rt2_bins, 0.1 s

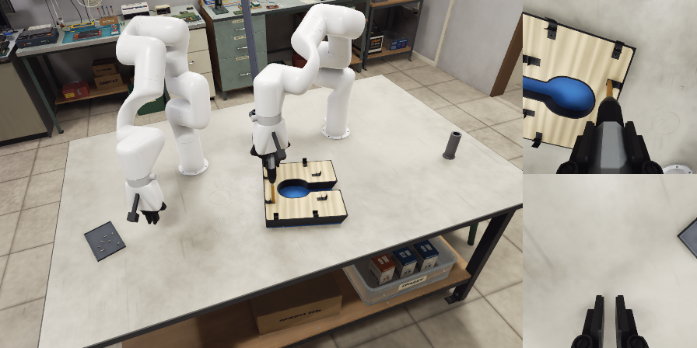R 382 -511 91, 5 -2 -100, -46 -89 -1, 11. L 418 -104 226, 2 0 -100, 0 -100 0, 29. Camera 1276 -384 923, -74 21 -64, 32 95 -6

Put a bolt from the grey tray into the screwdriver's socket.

0 129 113 127 129 130 98 224 127 128 128 128 128 128 255
